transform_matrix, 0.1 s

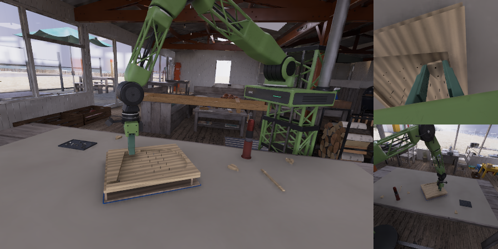R 907 136 57, 0 0 -100, 1 -100 0, 31. Base. Camera 955 864 379, -35 -90 -26, -94 35 5
matrix: 1.000 0.015 0.005 0.907 0.015 -1.000 -0.001 0.136 0.005 0.001 -1.000 0.057; gripper: 0.031
base: 0.000 0.000 0.000

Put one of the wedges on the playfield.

matrix: 1.000 0.006 0.006 0.905 0.006 -1.000 -0.010 0.136 0.006 0.010 -1.000 0.049; gripper: 0.001
